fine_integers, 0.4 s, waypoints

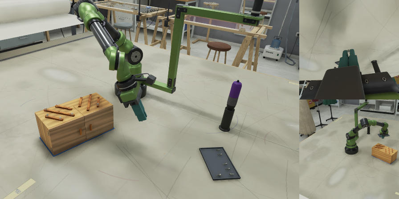R 308 264 886, -17 37 -91, -90 -43 0, 6. Camera 879 607 1348, -75 -42 -51, -52 85 6
30767,26431,88563,-24238,15323,5157,601

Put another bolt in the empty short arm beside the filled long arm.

33616,20296,90786,-23765,18225,2669,47
